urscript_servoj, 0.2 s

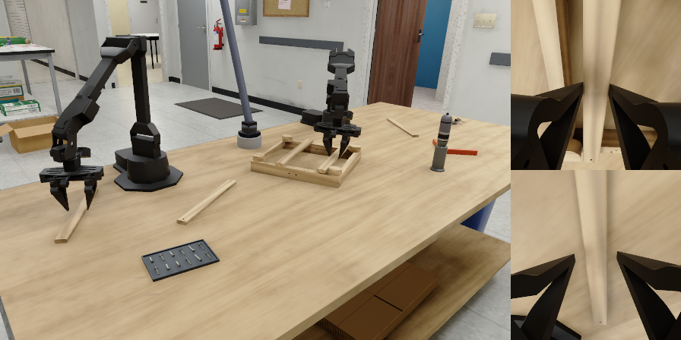R joints -67 -2 133 0 49 146, 167 -726 28, 0 0 -100, -55 -84 0, 50. L joints 51 40 62 0 79 -16, 394 61 56, -1 1 -100, -92 -39 0, 28. Camera 1199 -960 512, -71 59 -37, 64 77 0
servoj([-1.1759, -0.0268, 2.3192, 0.0035, 0.8468, 2.5418]) # right
rq_move(61) # right
servoj([0.8848, 0.6904, 1.0879, 0.0011, 1.3756, -0.2876]) # left
rq_move(146) # left

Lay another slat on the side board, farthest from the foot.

servoj([-1.1781, -0.0034, 2.3301, 0.0035, 0.8134, 2.5418]) # right
rq_move(185) # left
